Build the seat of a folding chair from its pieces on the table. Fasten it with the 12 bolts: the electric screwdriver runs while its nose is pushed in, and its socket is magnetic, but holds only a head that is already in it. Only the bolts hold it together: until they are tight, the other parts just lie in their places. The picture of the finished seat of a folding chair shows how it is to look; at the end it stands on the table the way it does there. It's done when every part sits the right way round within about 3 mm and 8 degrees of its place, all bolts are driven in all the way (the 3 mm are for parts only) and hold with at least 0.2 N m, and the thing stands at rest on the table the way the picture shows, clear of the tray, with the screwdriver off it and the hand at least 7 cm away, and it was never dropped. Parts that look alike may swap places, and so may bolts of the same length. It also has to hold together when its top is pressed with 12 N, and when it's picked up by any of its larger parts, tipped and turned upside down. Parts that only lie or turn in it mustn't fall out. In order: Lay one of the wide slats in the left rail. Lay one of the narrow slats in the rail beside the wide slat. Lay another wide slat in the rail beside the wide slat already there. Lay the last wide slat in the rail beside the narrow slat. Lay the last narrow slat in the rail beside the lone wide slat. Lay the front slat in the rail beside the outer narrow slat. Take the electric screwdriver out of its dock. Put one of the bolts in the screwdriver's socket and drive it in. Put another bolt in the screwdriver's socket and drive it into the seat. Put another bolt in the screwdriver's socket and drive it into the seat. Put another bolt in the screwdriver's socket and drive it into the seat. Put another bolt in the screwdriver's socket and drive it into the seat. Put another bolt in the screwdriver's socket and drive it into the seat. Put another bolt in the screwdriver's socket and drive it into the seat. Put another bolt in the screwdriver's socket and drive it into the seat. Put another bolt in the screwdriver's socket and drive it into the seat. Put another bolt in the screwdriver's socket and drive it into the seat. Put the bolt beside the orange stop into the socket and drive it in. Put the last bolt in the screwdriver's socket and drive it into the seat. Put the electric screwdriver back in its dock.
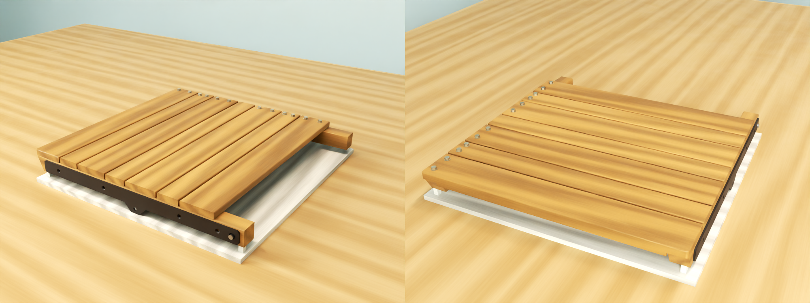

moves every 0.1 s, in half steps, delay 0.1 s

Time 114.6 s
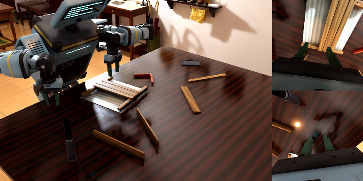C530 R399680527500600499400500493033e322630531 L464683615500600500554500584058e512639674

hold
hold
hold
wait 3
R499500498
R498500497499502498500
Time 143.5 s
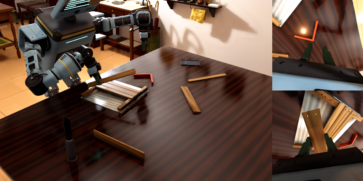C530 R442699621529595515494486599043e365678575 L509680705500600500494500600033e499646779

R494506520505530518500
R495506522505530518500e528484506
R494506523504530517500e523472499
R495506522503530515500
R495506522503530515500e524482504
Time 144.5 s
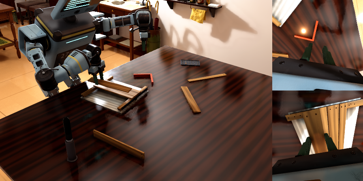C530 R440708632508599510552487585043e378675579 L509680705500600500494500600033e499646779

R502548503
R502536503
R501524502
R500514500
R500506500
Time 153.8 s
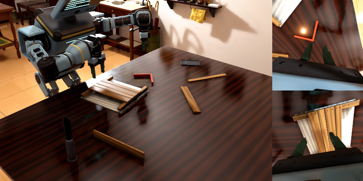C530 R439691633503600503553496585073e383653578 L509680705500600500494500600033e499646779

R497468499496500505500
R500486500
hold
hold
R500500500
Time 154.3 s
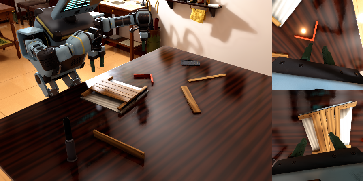C530 R438683633500600500553500585073e385643579 L509680705500600500494500600033e499646779

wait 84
R502502492499500498500e492494495 L497500495498496501500
R502504482498500497496 L492500488497488499505
R504508462497500495500 L487498477497478499500
R506514439496500493495 L484498468496470501500
R510518417493502490500 L477496458493460500500e508492476
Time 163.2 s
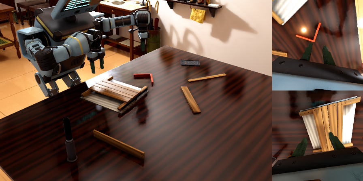C530 R439684627503600498553500585063e382643578 L507680702500600498482502598033e500646777

R516520404492502488495 L471496452491452501507
R516522396491500487500 L472498449491450501500
R513528396492500488495 L474500450492452503503
R513522396491500487500 L475494447491452504500e511492462
R513526396491502487495 L471496445491450504503
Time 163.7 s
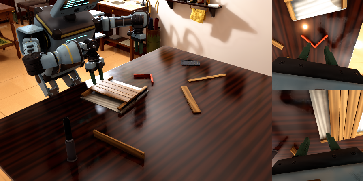C530 R443690600513599491553500585053e368646571 L500679688502600491442508581043e503645768

R514524398491502487500 L471498445492450505500
R513520399491500487495 L471498445490450507500
R511522402491500487500 L471498448490450507500e507492460
R510522405491500487495e471514492 L469498449490450507505
R512524404490500488500 L472494449491450508500
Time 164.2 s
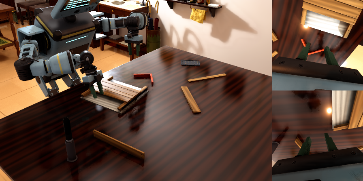C530 R446697573525596484554500584038e357652568 L492679674503599483411510545051e506643757

R517520398491502487496 L472492449491452508500
R519530397492502488500 L472498449491452508500
R518528395491500487500 L471496448489450509505
R516526399490500485500e498514501 L471496448489450512500
R512520401490502485500 L472496449489454512500
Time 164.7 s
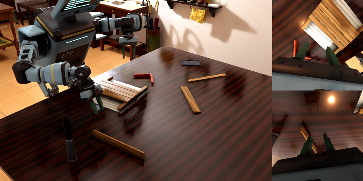C530 R451704545535590476554501584034e354656568 L484677660504597476400504499056e506642744

R512518411492502488500 L472496446490454511500
R510518424493500490500 L473496444490450514505
R510512446495500492500 L474494445490452514500
R507506467 L476494449490454514500
R505500485 L474496450488454515500
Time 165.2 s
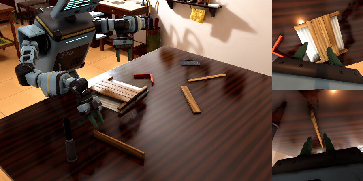C530 R453708524543585471555501584034e356660569 L477676645505595469411491456061e505641731

L472498446489452517500e489494457
Re499496498 L472498446489452517500
L473496448489454517505e487496458
Re496508498 L472498449490454518500
L471486445488454518500e482492454
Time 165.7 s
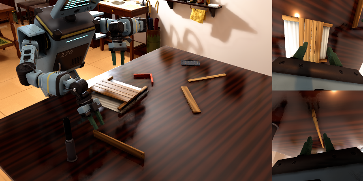C530 R453708523544585470555501584034e358659569 L469675630506592462441473424066e502641719

L470500450489454519497
L472492449488456518500
R498506501500500500500 L471502452490456521500
L472496449488454522500
R500500500 L474498453489458519500
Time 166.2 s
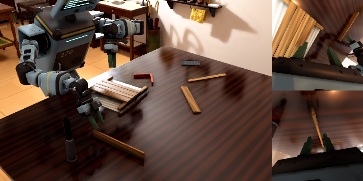C530 R453708523544585470555501584034e358659569 L461674616507589455484457411063e497641707

L478500459490466518500
L485500469493476514500
L490498480495484508500e491496487
L493498490498492504500
L498498497498496501500
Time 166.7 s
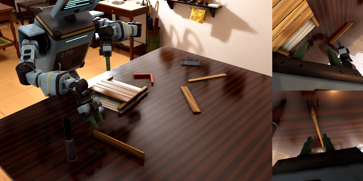C530 R453708523544585470555501584034e357659569 L457673608508587451512451414063e493642699

L500500500
hold
hold
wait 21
R503504498
R507512496
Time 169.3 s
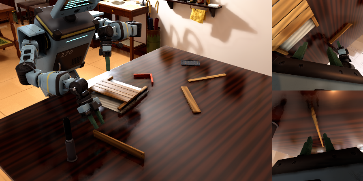C530 R453708523544585470555501584034e357659569 L457673608508587451513450414063e493642699

R511522495
R515530493
R518538491500498500500
R520540487
R518534488
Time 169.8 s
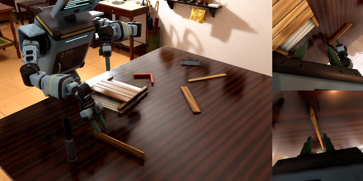C530 R457714522544585471554501584034e362662571 L457673608508587451513450414063e493642699

R515528490
R512522492
R508518495
R505510497
R502504499
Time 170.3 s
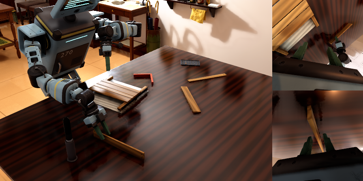C530 R460722519544585471554501584034e370666574 L457673608508587451513450414063e493642699

hold
R500502500500500500494
hold
hold
hold
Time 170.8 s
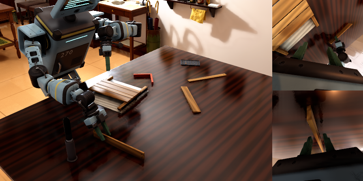C530 R461722519544585471554501584034e370666574 L457673608508587451513450414063e493642699

hold
R500500500500500500494
hold
R500500500500500500494
hold
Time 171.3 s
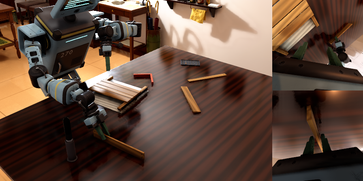C530 R461722519544585471554501584016e370666574 L457673608508587451513450414063e493642699

R500500500500500500494
hold
R500500500500500500497
hold
R500500500500500500497
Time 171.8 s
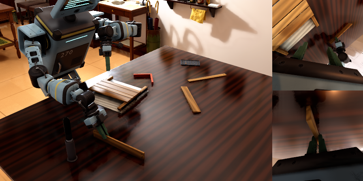C530 R461722519544585471554501584008e370666574 L457673608508587451513450414063e493642699

hold
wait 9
R500496500
R500490500
R500476500
R500460500500502500500
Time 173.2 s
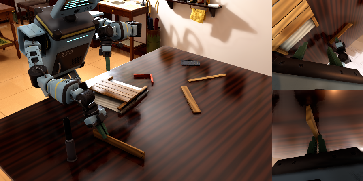C530 R461721519544585471554501584007e370666574 L457673607508587451513450414063e493642699

R499448503502500499500
R497440507
R489444519507496500500e475470488
R482452531515492497500
R474466548521488496500
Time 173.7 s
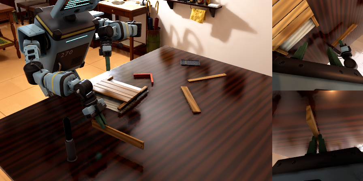C530 R459707522545586475553497585007e367659571 L457673608508587451513450414063e493642699

R469478563524484494500 L500500500
R466486570529480493500
R465488568529480493500
R466486570529482493500e452504493
R465482575532482494500
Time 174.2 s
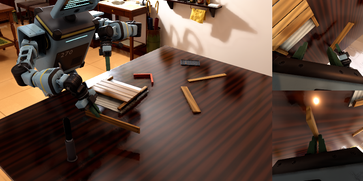C530 R450701541552585506537471588007e350660568 L457673608508587451513450414063e493642699

R462482577532480494500
R463484572529480493500
R464484569529482493500
R463482572529482493500
R461480573530482495500e465508501
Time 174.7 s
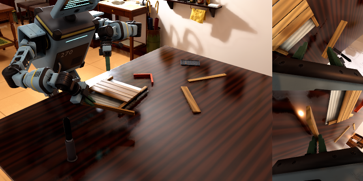C530 R441697558553578535521448583007e341662567 L457673608508587451513450414063e493642699

R464478573532480494500
R465478571531480492500
R465480568531482492500
R464480566529482493500
R466482565529482493500e474508505
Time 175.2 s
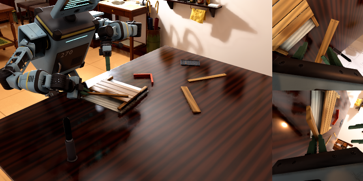C530 R431691577548561563504427568007e332665568 L457673608508587451513450414063e493642699

R468482561527484494500
R472484552523486495500
R478486536517490496500
R485492521511494498500
R492496510506496498500
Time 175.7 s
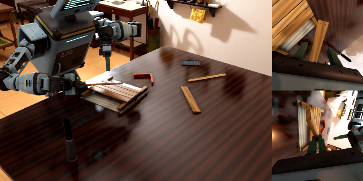C530 R423687591542545579494415552007e326667570 L457673608508587451513450414063e493642699

R498500504
hold
hold
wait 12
L500502500
L501504497
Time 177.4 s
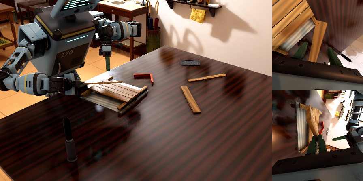C530 R423687592541543580493414550007e326668570 L457673608508587451513450414063e493642699

L503512493
L506522487
L510532482501500502500
L511542476
L510546475
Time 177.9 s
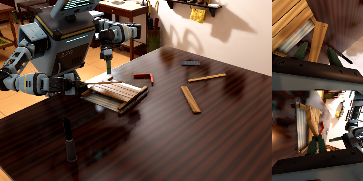C530 R423687592541543580493414550007e326668570 L459680604507587452513451414063e492646697

L506542477
L502532482
L501522487
L500514493
L501506497
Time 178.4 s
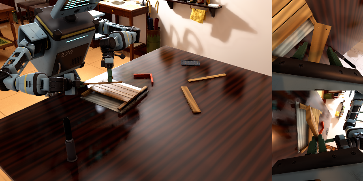C530 R423687592541543580493414550007e326668570 L460688599507587452513451414063e490650695

L499502498
L500500500500500500495
L500500500
L500500500500500500495
hold
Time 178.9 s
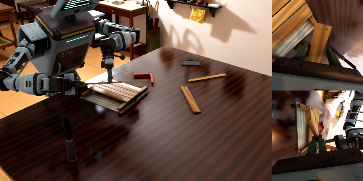C530 R423687592541543580493414550007e326668570 L460689599507587452513451414053e490651694

L500500500500500500495
hold
L500500500500500500495
hold
L500500500500500500495
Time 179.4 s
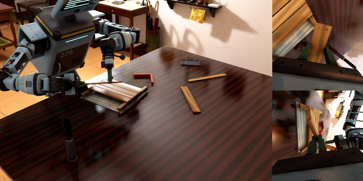C530 R423687592541543580493414550007e326668570 L460689599507587452513451414044e490651694

hold
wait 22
R500500500500500500526
hold
hold
hold
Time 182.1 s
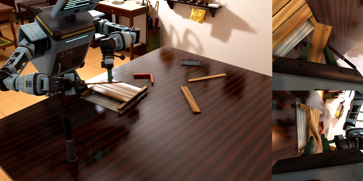C530 R423687592541543580493414550030e326668570 L460689599507587452513451414043e490651694

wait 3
R499500498
R497498495
R491494487
R487488477
R483480466
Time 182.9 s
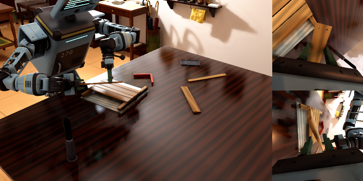C530 R422686589541543580493414550033e325667570 L460689599507587452513451414043e490651694

R474474457
R464474452496500501500 L499500503500502500500
R452478452489498502500 L499502506501504497500
R437488458478496507500e463466502 L499502510503512493500
R423496466467496512500 L500502514505520490500
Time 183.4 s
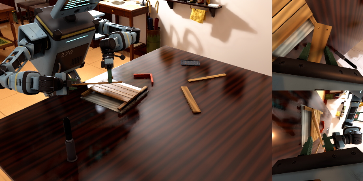C530 R414680579541546579493416553033e322664570 L459689599507587452511451413043e490651695

R412500474458494513500 L499502520506526487500
R404500477453492516500 L498502523506530487500
R403502479452492517500 L498504523506532487500e509488513
R405506483452492517500 L500504522506532484500
R405506486454490518500 L501504521506532484500
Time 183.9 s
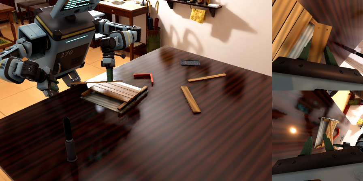C530 R390680571529577556499441581033e306654574 L459690605506589455484456412043e492649697

R406506487455490519500 L500506522507534486500
R406502485455490519500 L499506524506534487500
R404500481454490521500 L499504524505534485500
R408500483458490520500 L497504525505536485500
R417502487466492517500 L497504525507534486500
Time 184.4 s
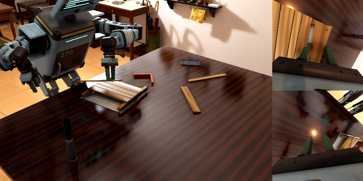C530 R364681567510598519497481598033e288645584 L459691611505590457450465420043e495647701

R441502490477494513500 L497506525507534486500
R468500495487496509500 L499506524506536487500
R486500497 L501506523506536487500
R496500498498500501500 L501504523506534487500
L500504522506534487500
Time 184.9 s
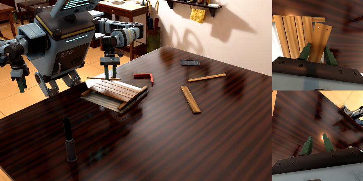C530 R350681564500600500493500600033e279641592 L459693618504592461423478441043e497646705

L500504519505532490500e506488513
Re502508496 L500504522505532490500
L501504523504534488500
L501506523504536488500
L501506523507536488500
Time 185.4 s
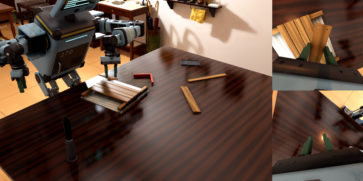C530 R350681564500600499493501600033e280642592 L459694624503593464406491468043e498644708

L501504523507536488500
L498504523505536490500
L499504524505536490500
L499504524505536490500
L499504524505536490500
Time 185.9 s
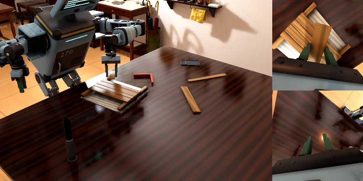C530 R350681564500600500493500600033e280642592 L459695630501595468400502501043e500643712

L500504522505536490500
L500504522503536491500
L500504522503534491500
L499504524503534491500
L499504524503536491500
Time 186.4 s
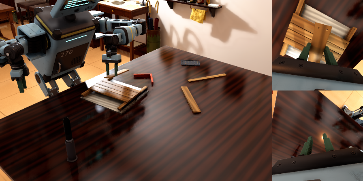C530 R350681564500600500493500600033e280642592 L459696636500596471407511535043e501643716

L499504524505536492500
L498502523505536492500e502490511
L497502521505536492500
L498504523505538492500
L499506524505538492500
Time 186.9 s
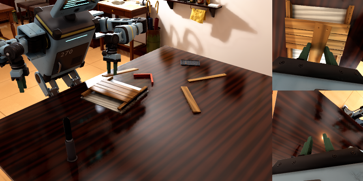C530 R350681564500600500493500600033e279642592 L458697642499597475426516565043e503642719

L501504523503536491500
L500504522505536492500
L500506522503538493500
L499506524503536493500
L499504524503534493500
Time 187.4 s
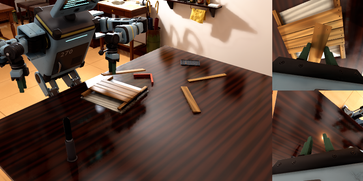C530 R350681564500600500493500600033e279642592 L458699649497598479458518589043e504642724

L500504522503536493500
L497506521504538495500
L497506521504536495500e501494509
L499504520503536493500
L501502521501538494500
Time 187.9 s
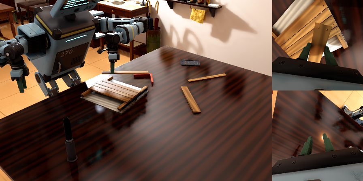C530 R350681564500600500493500600033e279641592 L458700655496598483488517598043e504642727

L501504523502538496500
L501504523502538496500
L501504523504538495500
L500506526504538495500
L497506525502536496500
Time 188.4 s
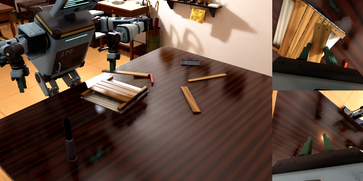C530 R350681564500600500493500600033e279641592 L458701661495599486524515596043e505642731

L498512523501532497500
L499522517501528497500
L500536512502520499500
L499546510502512499500e501518502
L500550507502506499500
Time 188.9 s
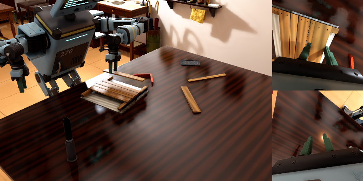C530 R350681564500600500493500600033e279641592 L457708666493599490551512585043e506647734

L502546499
L501534497
L499522498
L499510498
hold
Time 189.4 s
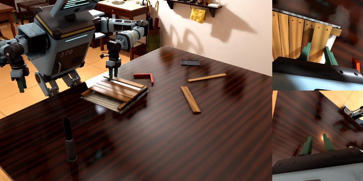C530 R350681564500600500493500600033e279642592 L457717666493599491553512584043e506651733

hold
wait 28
L501502502498502501500
L502504499
L502504499497500502500
L499504498
